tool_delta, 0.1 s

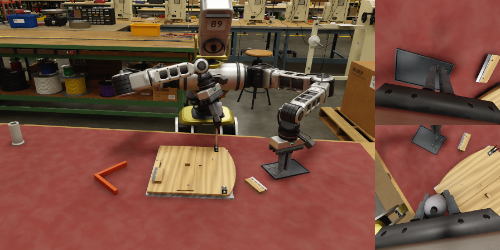R 126 469 1089, 38 90 -21, -48 0 -88, 33. L 344 592 924, 0 100 0, -93 0 -38, 11. Base. Camera 628, 0 42 91, 100 0 0

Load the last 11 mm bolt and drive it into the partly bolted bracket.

R500500501500500500491 L500500500500500500510 B500500500
